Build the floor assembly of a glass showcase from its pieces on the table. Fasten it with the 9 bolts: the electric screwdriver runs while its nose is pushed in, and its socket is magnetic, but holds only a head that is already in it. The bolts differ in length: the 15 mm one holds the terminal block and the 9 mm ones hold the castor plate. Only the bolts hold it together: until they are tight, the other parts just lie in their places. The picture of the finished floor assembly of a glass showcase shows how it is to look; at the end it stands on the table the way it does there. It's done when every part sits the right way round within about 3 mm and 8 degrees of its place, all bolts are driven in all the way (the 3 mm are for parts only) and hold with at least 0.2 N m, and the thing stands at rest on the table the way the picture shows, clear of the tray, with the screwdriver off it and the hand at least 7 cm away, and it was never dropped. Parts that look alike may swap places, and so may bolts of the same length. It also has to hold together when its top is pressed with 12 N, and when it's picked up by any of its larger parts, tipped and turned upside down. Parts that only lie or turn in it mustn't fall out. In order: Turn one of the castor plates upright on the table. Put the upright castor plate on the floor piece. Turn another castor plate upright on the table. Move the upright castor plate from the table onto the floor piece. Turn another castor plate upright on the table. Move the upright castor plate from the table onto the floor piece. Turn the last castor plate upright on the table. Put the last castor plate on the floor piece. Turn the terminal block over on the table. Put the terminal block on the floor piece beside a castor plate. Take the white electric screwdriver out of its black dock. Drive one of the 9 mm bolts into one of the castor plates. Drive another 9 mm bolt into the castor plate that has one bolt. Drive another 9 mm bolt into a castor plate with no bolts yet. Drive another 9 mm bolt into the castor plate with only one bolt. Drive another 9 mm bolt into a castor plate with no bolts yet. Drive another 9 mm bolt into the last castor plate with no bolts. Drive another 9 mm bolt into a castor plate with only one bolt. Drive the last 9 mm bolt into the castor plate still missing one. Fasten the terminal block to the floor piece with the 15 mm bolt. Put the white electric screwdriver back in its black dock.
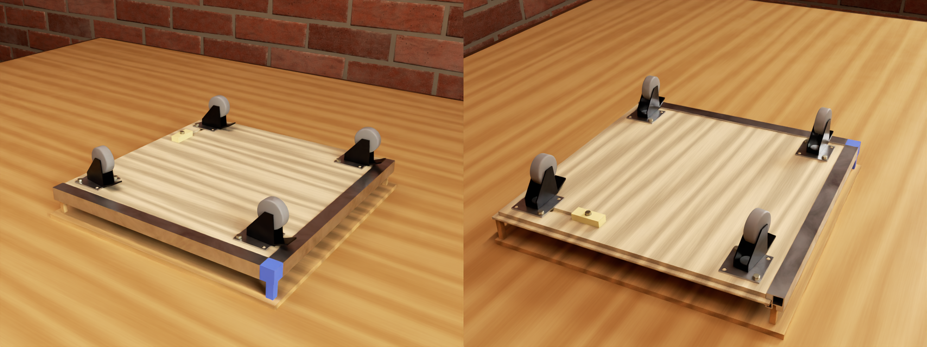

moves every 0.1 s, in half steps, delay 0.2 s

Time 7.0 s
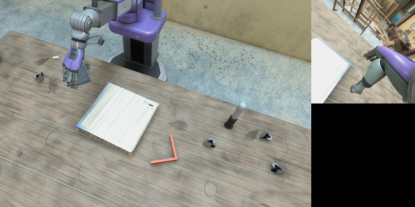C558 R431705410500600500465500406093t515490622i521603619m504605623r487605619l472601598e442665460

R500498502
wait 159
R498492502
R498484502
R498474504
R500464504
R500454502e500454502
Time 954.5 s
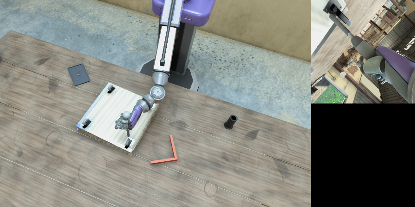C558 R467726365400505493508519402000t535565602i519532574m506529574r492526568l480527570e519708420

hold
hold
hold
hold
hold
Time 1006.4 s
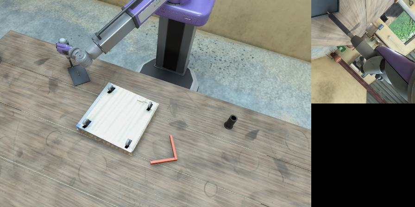C558 R387737499481503598404519481000t535565602i519532575m506529574r492526568l480527570e440718471

R502486500498500502500l503500481
Rr500503484
hold
hold
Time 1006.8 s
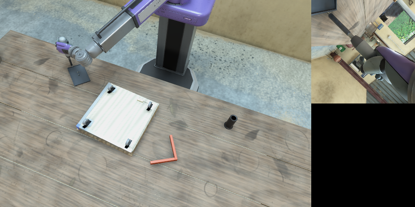C558 R387735499481504598404518481000t535565602i519532575m506529574r492526568l481527570e441716471

hold
Rl502499481
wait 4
Rr499503485
hold
hold
hold
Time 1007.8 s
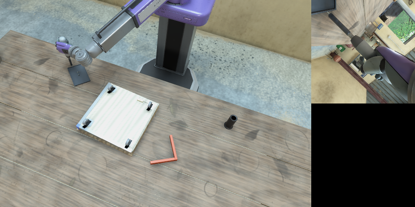C558 R387735499481503598404518481000t535565602i519532575m506529574r492526569l480527570e441716471

hold
Rt498502498
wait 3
Rt499501500
R502496500
R502490500
R502482498t499501500
R507468485498494502500
R515454469496490502500t499501500
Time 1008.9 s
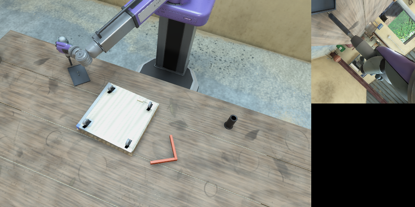C558 R387734499481503598404518481000t535566601i519532574m506529574r492526569l480527570e441715471

R524446452494484501500
R529446438494480503500
R530452426496478504500
R527458420496478504500
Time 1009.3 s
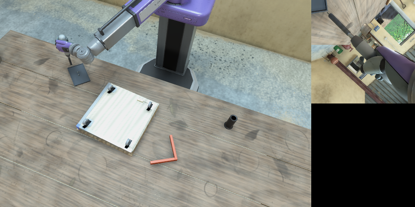C558 R390725490472506596405516472000t535565602i519532575m506529574r492526569l480527570e449706467

R527460420496478502500
R529460418496476502500
R529464416496476502500
R529472416498476502500
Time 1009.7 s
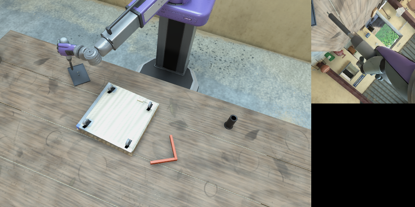C558 R396716473457507590411514456000t535565602i519532575m506529574r492526569l480527570e459698458

R529474414498476502500
R530476412498476500500l502500481
R532480412500476500500
R534482413500476500500
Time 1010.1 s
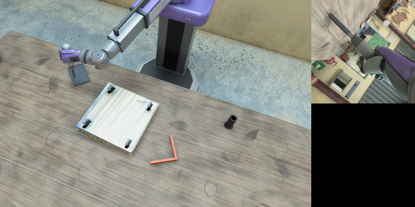C558 R402710453441507581420512441000t535565602i519532575m506529574r492526569l480527570e468694449

R534486411500478500500
R534490409500478500500
R532496406500478500500
R530500406500478498500t499502499
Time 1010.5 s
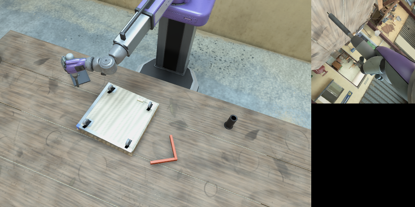C558 R408707433429506570431512429000t535565602i519532575m506529574r492526569l480527570e476693438

R530504406502478498500
R528506408502478498500
R528512408502480498500
R528518410504480498500
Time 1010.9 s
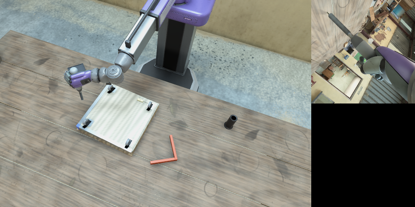C558 R414708412419505558443514419000t535565602i519532575m506529574r492526569l480527570e482694426

R525526418504482498500
R522530430504484498500
R512536453502490498500
R504540476500494498500
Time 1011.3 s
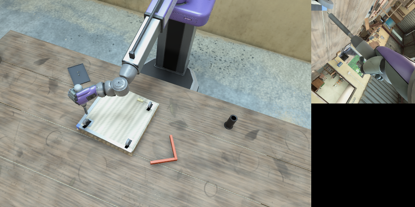C558 R420713392412504547454517413000t535565602i519532575m506529574r492526569l480527570e486699415

R501542494
R498538502r499503484
R498530504
R498518502
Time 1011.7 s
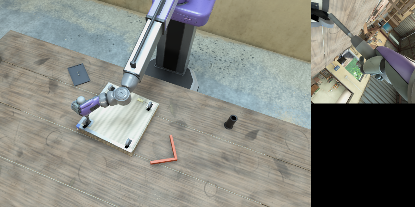C558 R421722387410503543458518411000t535565602i519532575m506529574r492526568l480527570e486707412

R498506502
hold
hold
hold
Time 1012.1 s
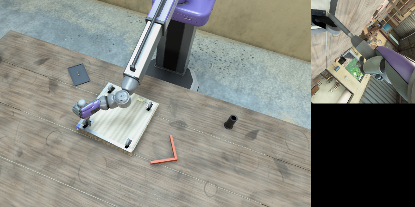C558 R421726387410503543458518411000t535565602i519532575m506529574r492526568l480527570e486709412

hold
hold
hold
hold
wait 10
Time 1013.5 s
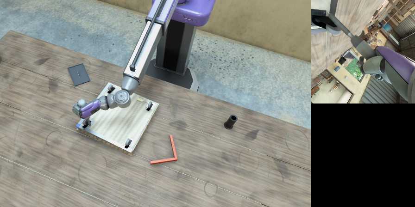C558 R421726387410503543458518411000t535565602i519532575m506529574r492526568l480527570e486709412

hold
hold
hold
hold
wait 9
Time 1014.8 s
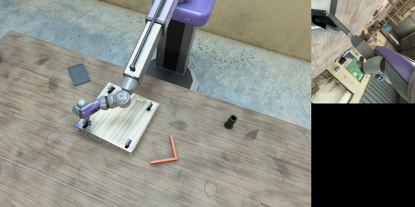C558 R421726387410503543458518411000t535565602i519532575m506529574r492526568l480527570e486709412

hold
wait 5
R498500504
R491506507
R491506507
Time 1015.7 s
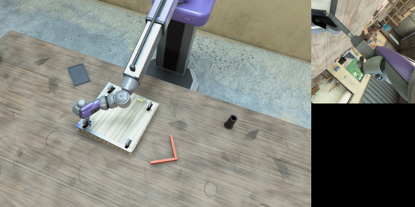C558 R420726387410503543458518411000t535565602i519532575m506529574r492526568l480527570e486709412

R496504504
hold
R498498504t499503498r500503484
hold
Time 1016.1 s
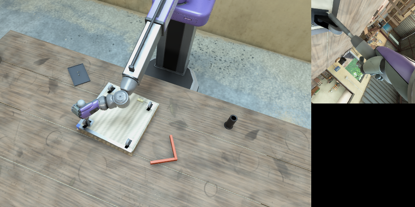C558 R419728387410503543458518411000t535565602i519532575m506529574r492526568l480527570e485711413

R500496504
Rt499502499
R500498504
hold
R500500500
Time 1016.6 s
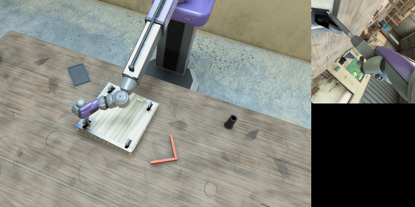C558 R419728388410503543458518411000t535566601i519532575m506529574r492526568l481527570e484711413

hold
R502496502
R500496504r499503484
hold
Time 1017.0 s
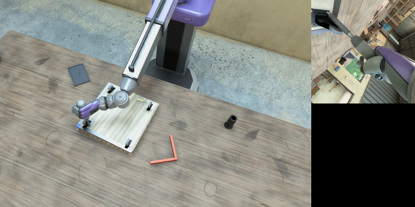C558 R419728388410503543458518411000t535566601i519532575m506529574r492526568l481527570e484711413

hold
Rt499501500l503500480
hold
R502498504
R500498502
R498496500l502499481
hold
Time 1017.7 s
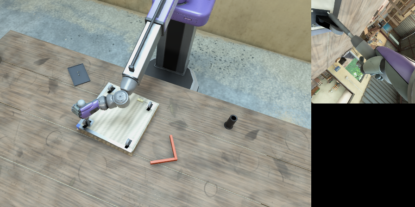C558 R419728388410503543458518411000t535565602i519532575m506529574r492526568l481527570e485711413

R500498502t499502499
R502500504
hold
R500498502
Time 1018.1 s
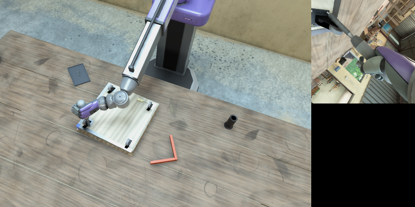C558 R419728388410503543458518411000t535565602i519532575m506529574r492526568l480527570e484711413

hold
hold
Rt499502498
hold
Rr499503485
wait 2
R500498502t499501500
R498500502500500498500
R498502502
R500504502
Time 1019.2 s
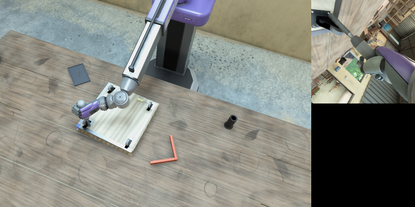C558 R419729388410503543458518411000t535565601i519532575m506529574r492526568l480527570e484712413

R500506504498500498500
R500506504
R498506502
R498506500
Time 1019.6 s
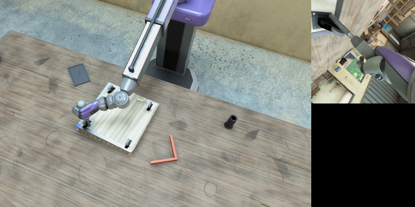C558 R419730388410505543458518411000t535565601i519532575m506529574r491526569l480527570e484712413

R500506500
R502506500
R502506502
R500506502
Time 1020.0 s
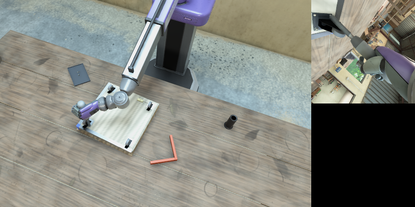C558 R419730388410505543458518411000t535565602i519532575m506529574r491526569l480527570e484712413

R498506502t498501500r500503484
R498506502
hold
Rt499502499
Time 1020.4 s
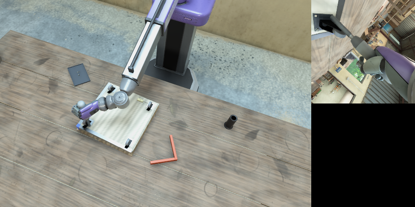C558 R419731388410506543458518411000t535565602i519532575m506529574r491526569l480527570e484713413

R500504500
Rr500503484
hold
hold
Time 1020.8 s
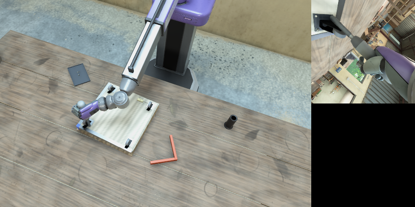C558 R419731388410506543458518411000t535565602i519532575m506529574r491526569l480527570e484713413

hold
R502506502
Rr501503484
R500504502
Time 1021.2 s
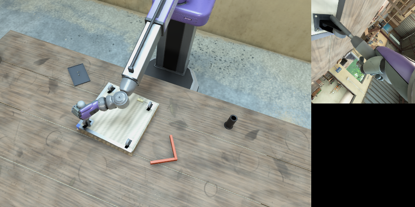C558 R419731388410506543458518411000t535565602i519532575m506529574r491526569l480527570e484713413

R498504502t499501500l503500481
hold
hold
Rr500503484
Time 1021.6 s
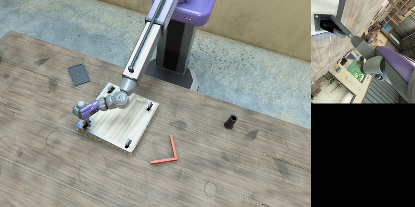C558 R419731388410506543458518411000t535565602i519532575m506529574r492526569l480527570e484713413

R500506500t498501499
Rt498502499
hold
Rt498502499
